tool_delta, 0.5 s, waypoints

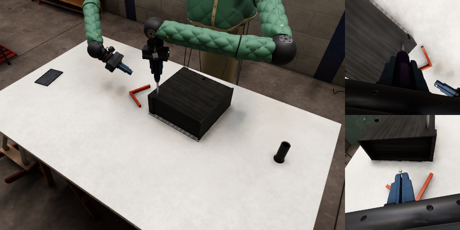R -229 844 1151, 83 49 -27, -31 1 -95, 2. L -74 722 991, 0 100 0, -98 0 19, 27. Base. Camera 1758, 0 71 70, 100 0 0

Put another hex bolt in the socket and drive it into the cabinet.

R531501540500511500498 L501500505500501500490 B500500500
